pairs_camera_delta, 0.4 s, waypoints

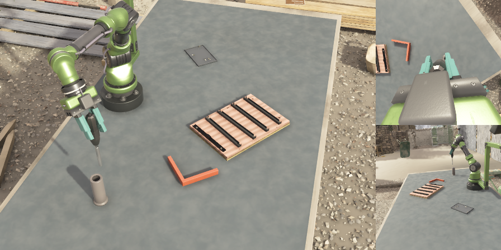R -262 19 1356, 36 88 32, -71 48 -51, 34. Camera 1203, -2 -75 -66

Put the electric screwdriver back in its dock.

position x=-15 y=+43 z=+20 rotation rx=-0.2 ry=-2.1 rz=-1.5 grip=-34
